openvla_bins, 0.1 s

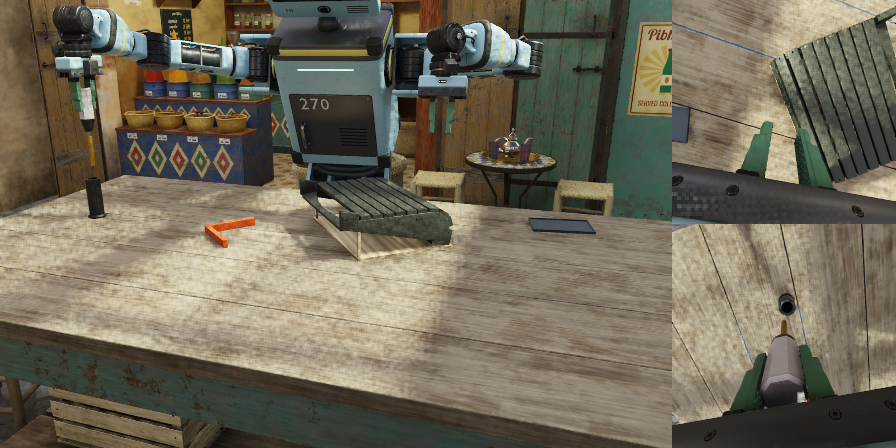R -639 -302 1542, 1 95 32, 35 -30 89, 33. L 248 -227 1440, -5 100 6, -97 -7 24, 26. Base. Camera 498, -1 -95 -32

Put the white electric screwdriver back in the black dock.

128 128 128 128 128 128 0 128 128 128 128 128 128 60 127 125 126
